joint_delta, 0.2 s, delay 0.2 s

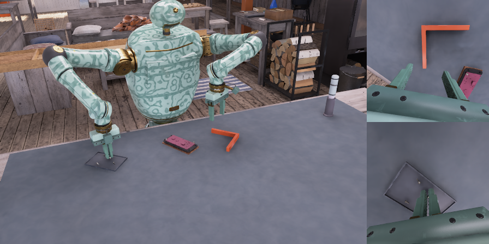R joints -11 113 -6 119 -102 60 -166, 402 -434 781, 1 1 -100, -4 100 0, 6. L joints 119 20 -106 104 -106 91 73, 485 53 864, -1 0 -100, 34 -94 0, 68. Torso joints 196. Base. Camera 1531 -666 1503, -78 41 -47, 49 87 -5

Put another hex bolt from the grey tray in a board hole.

R736463360553594485560497 L500500500499500500499501 B500500500
